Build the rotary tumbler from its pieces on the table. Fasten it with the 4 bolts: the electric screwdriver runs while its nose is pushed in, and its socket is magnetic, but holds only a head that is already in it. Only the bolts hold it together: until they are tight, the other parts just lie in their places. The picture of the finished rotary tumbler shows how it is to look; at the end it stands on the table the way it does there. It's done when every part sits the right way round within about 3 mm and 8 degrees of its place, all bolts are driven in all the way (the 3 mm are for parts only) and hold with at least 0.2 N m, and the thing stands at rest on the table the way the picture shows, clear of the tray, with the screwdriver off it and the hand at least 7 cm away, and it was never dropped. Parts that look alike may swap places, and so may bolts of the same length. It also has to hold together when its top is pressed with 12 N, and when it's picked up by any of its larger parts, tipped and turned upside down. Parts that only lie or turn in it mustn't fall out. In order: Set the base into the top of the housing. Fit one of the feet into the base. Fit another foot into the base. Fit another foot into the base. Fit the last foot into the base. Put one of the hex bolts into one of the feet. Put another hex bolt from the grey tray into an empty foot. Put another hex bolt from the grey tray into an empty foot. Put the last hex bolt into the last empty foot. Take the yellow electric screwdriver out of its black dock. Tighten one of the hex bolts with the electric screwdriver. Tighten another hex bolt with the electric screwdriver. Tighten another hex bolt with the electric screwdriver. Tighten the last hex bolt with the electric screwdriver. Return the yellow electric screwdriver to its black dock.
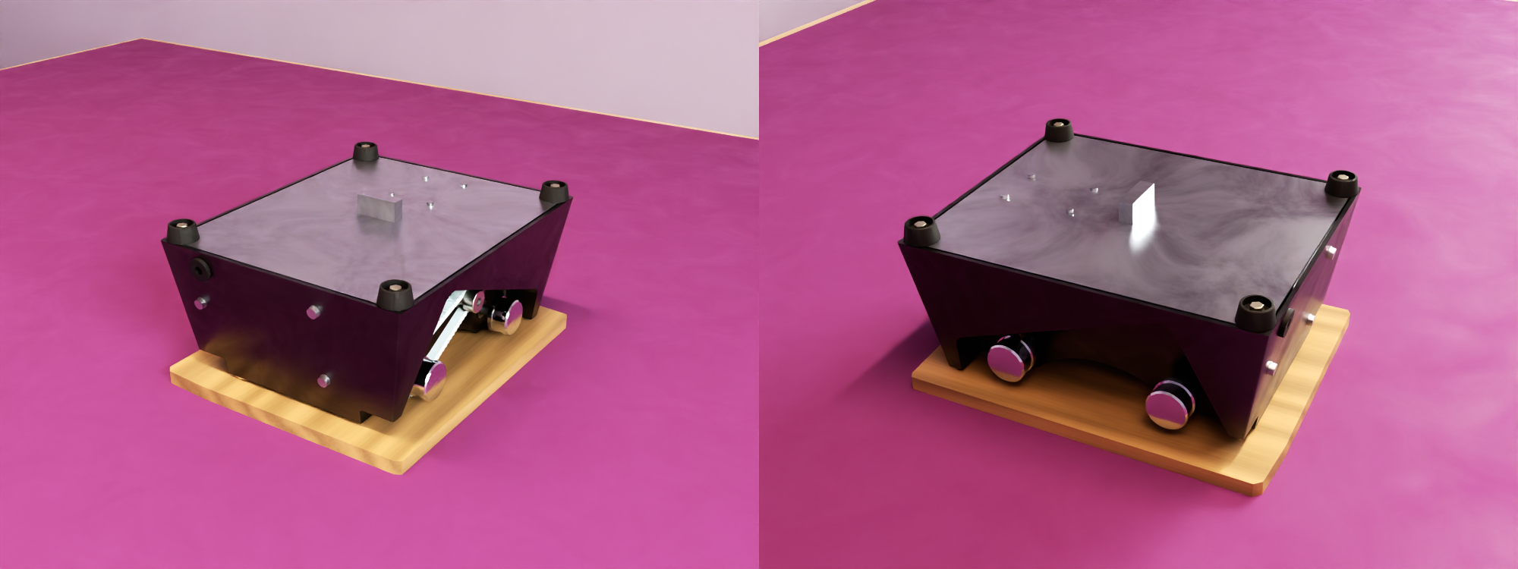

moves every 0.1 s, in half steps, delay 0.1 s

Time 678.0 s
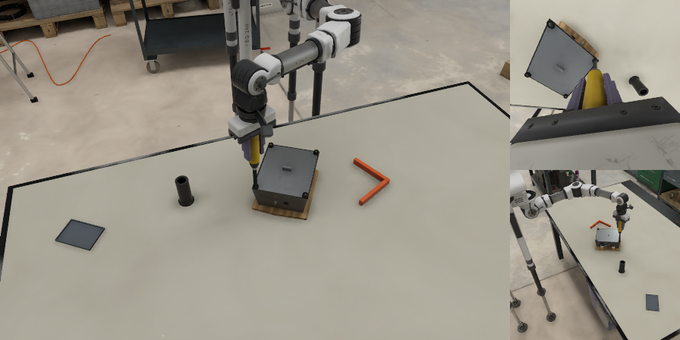C546 R492689443500600500421500439030e553637509

hold
hold
R500510500
hold
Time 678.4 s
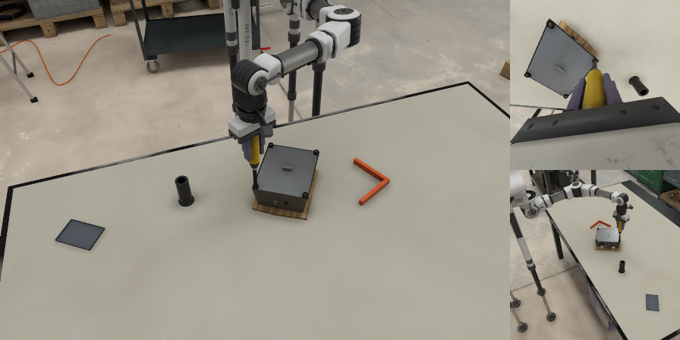C546 R492689443500600500421500439030e553637509

hold
hold
R500510500
hold
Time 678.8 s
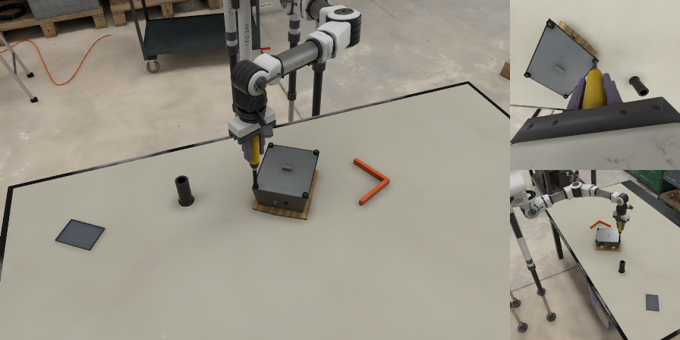C546 R492689443500600500421500439030e553637509

hold
R500510500
hold
R500510500
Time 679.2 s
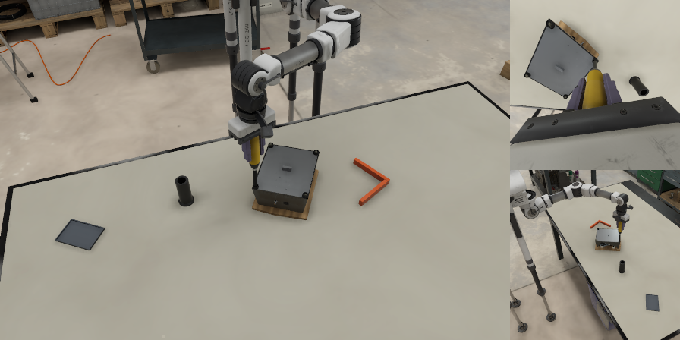C546 R492689443500600500421500439030e553637509

hold
R500512500
hold
R500510500
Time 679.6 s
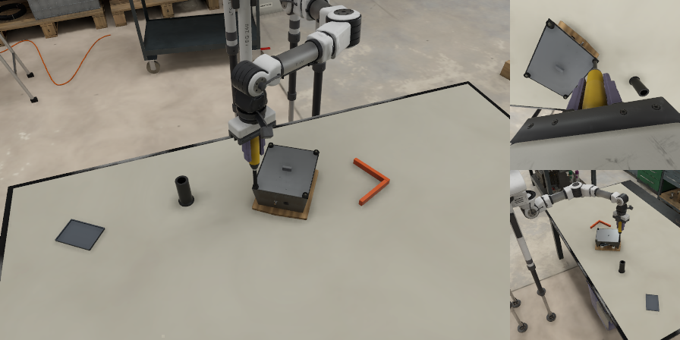C546 R492689443500600500421500439030e553637509

hold
R500510500
hold
hold
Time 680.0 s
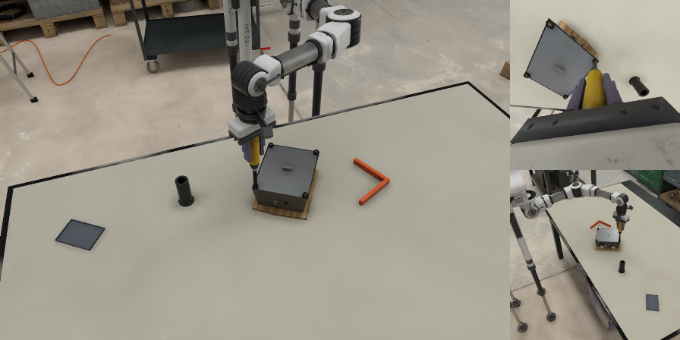C546 R492689443500600500421500439030e553637509

hold
R500512500
hold
R500510500
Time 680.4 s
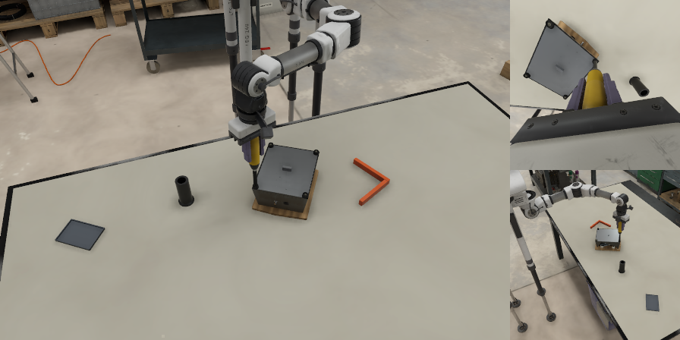C546 R492690443500600500421500439030e553637509

hold
R500510500
hold
hold
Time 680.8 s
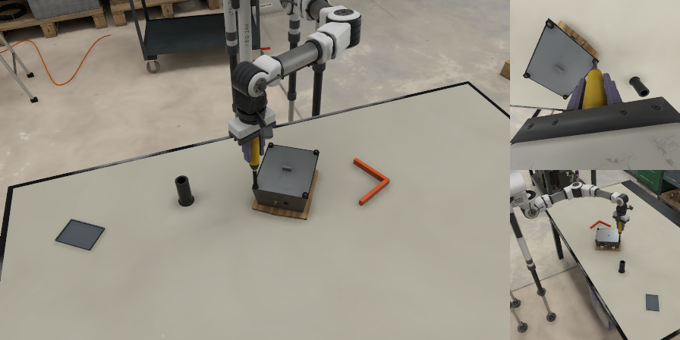C546 R492690443500600500421500439030e553637509

hold
R500512500
hold
R500510500
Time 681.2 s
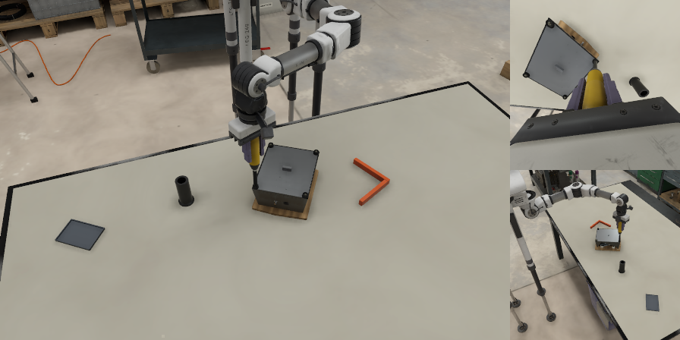C546 R492690443500600500421500438030e553638509

hold
hold
hold
hold
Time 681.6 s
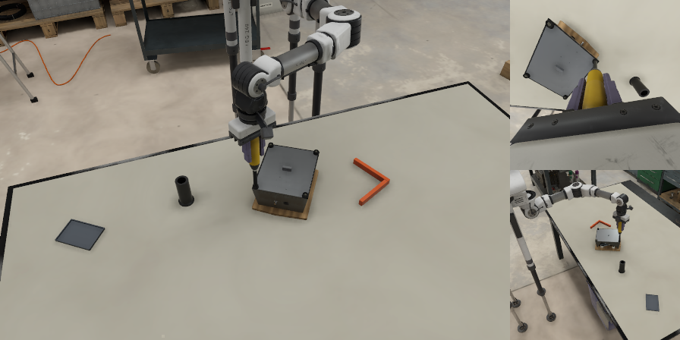C546 R492690443500600500421500439030e553638509

Re501494502
hold
hold
hold
hold
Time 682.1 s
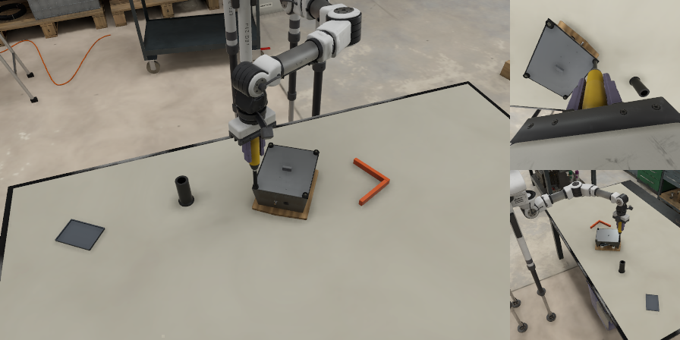C546 R492690443500600499421500439030e553636509

hold
hold
hold
hold
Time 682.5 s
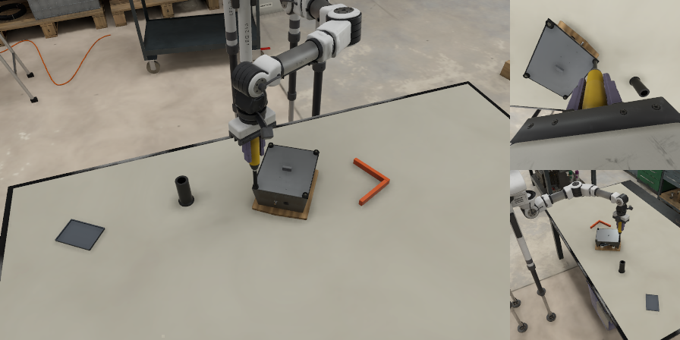C546 R492690443500600499421500439030e553636509

hold
hold
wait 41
R500504500
R500488500
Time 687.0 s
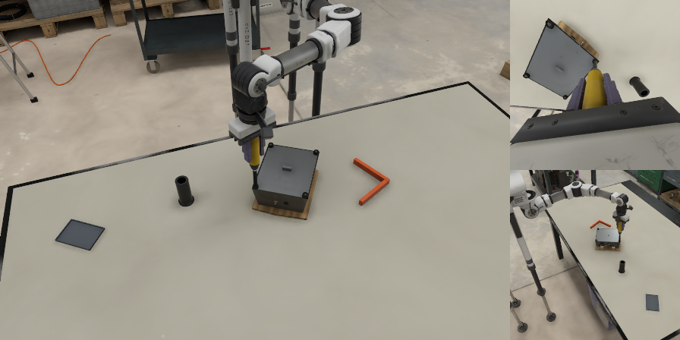C546 R492690443500600499421500439030e553636509

R489470502
R459452504
R427446510
R400462515
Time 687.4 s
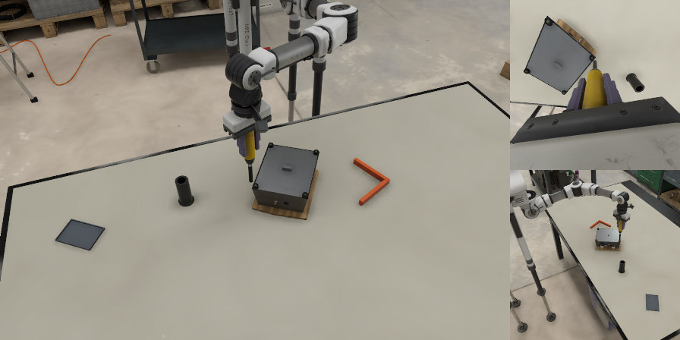C546 R487683443500600500421500439030e550634509

R390482516
R387490515
R387492515
R385494517
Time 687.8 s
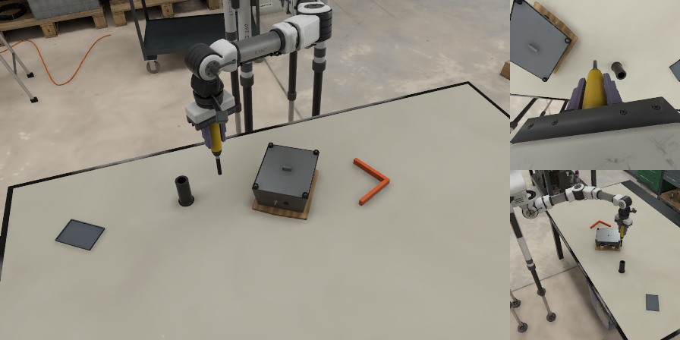C546 R465679446500600500421500439030e533632507

R387502515
R394516514
R415528512500502500500
R450538509
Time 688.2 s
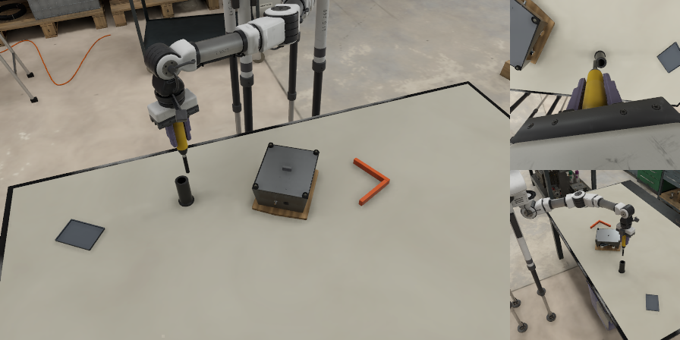C546 R443681449500600501421500439030e512633508

R481534503
R497520500
hold
hold
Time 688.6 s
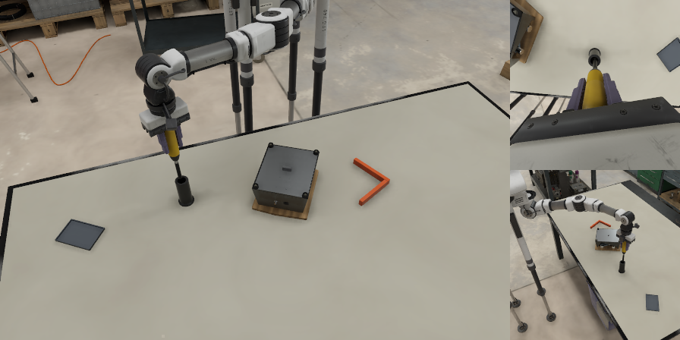C546 R438687450500600500420500440030e506637509

hold
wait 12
R500510503
R502524506
R504544505
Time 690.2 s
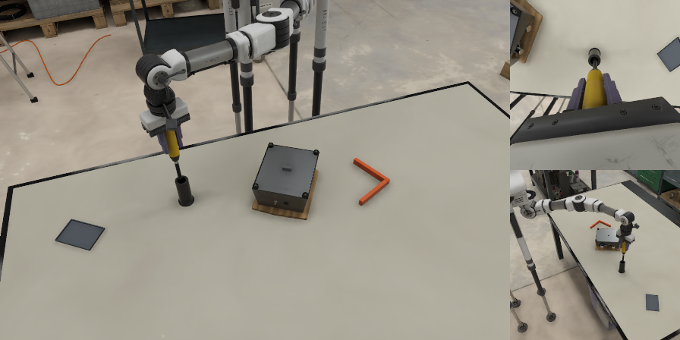C546 R438688450500600500420500440030e506637509

R503556503
R500564503
R498564501
R500560500
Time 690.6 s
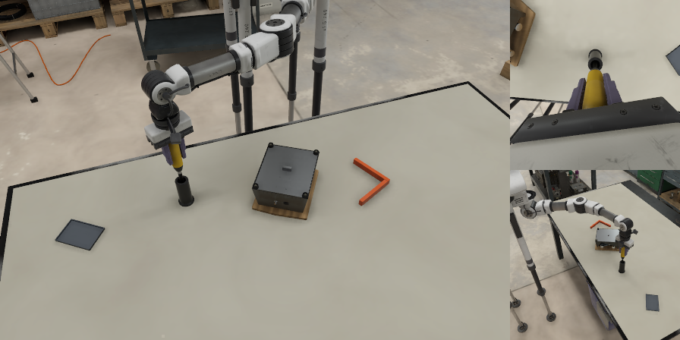C546 R439700451500600501420501440030e509642508

R499554498
R500540500
R500526500
R501510502
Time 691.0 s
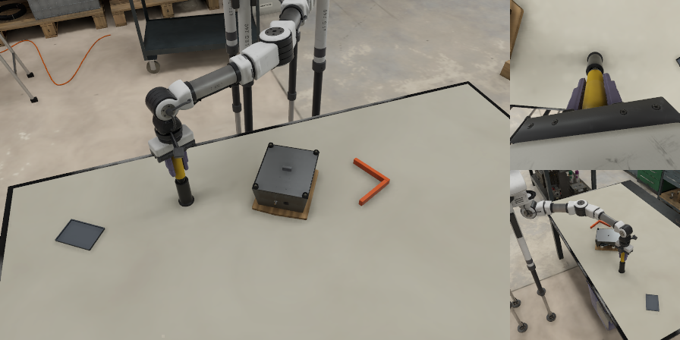C546 R439710451500600501420500440030e508648507

hold
hold
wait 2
R498500501500500500518
hold
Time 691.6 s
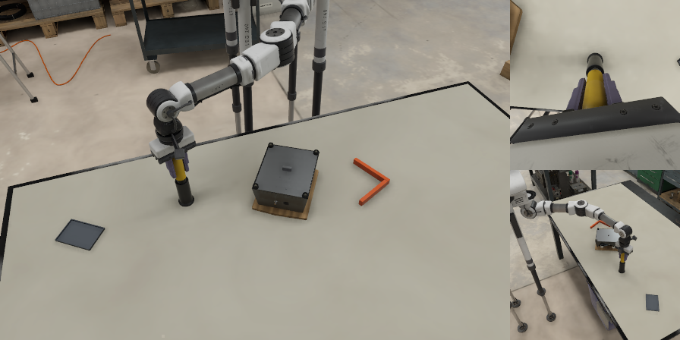C546 R439711450500600500420500440030e509648507

hold
hold
hold
hold
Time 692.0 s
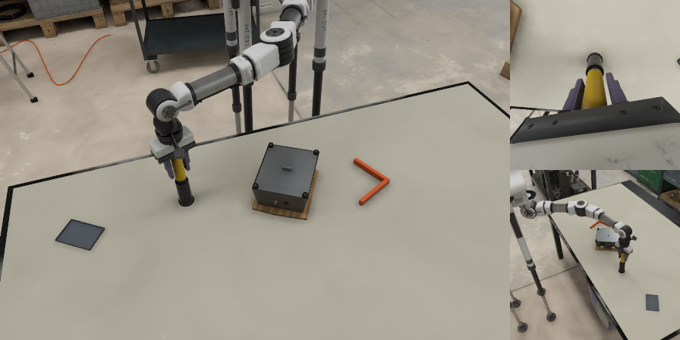C546 R439711451500600500420500440047e509648507

hold
hold
R502494499
R502480499
R502458499
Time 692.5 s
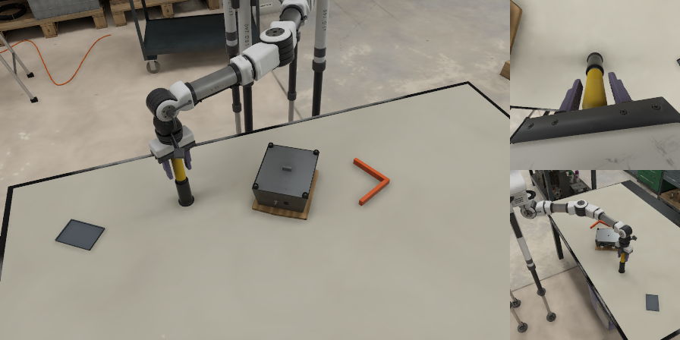C546 R439710451500600500420500440048e509648507

R499432498
R499416498
R497408500
R500420500
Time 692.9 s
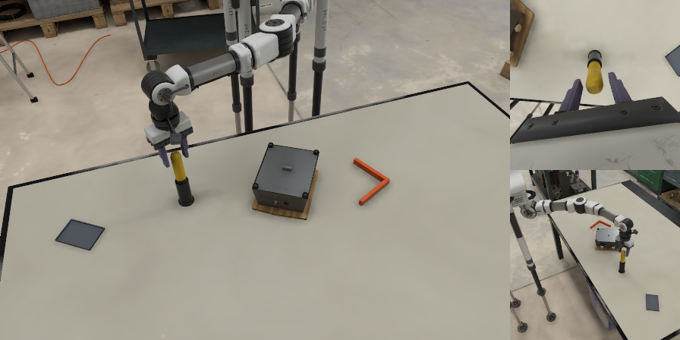C546 R439697450500600500420500440048e508642508

R501438502
R501464502
R500484500
hold
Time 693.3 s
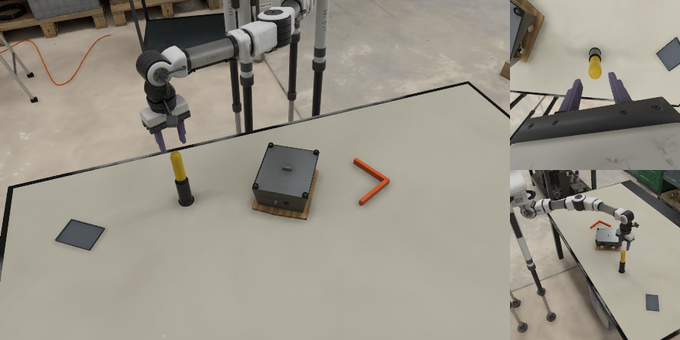C546 R439685450500600500420500440048e507636509

hold
hold
hold
hold
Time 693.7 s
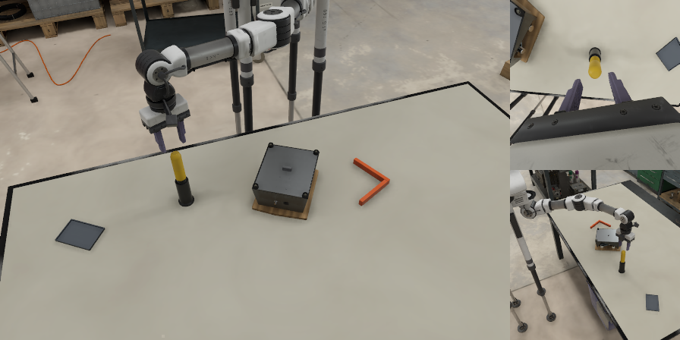C546 R439685450500600500420500440048e507636509

hold
hold
hold
hold
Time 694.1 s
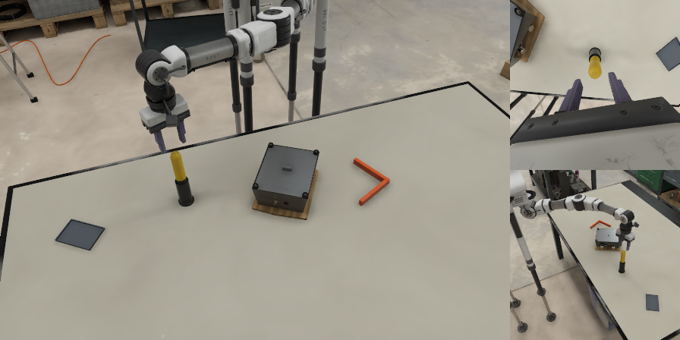C546 R439685450500600500420500440048e507636509

done
